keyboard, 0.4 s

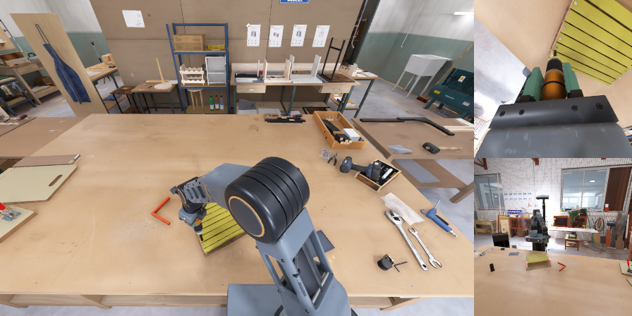R -168 611 358, -14 99 7, 44 0 90, 35. Base. Camera 1620, 0 65 76, 100 0 0

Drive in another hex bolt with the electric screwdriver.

> a5 f2 w8 e1 x10
